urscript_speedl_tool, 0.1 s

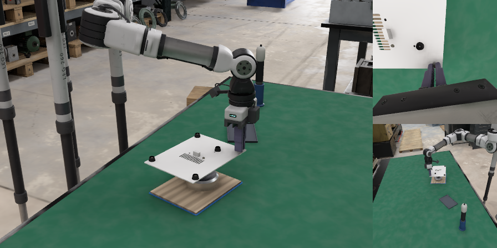R 136 556 1120, 0 100 0, 46 0 89, 6. Base. Camera 670, 0 40 92, 100 1 0

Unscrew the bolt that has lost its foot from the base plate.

speedl(in_tool([0.000, 0.000, 0.000, 0.00, 0.00, 0.00]), a=5)
rq_move(255)
set_base([0.000, 0.000, 0.00])
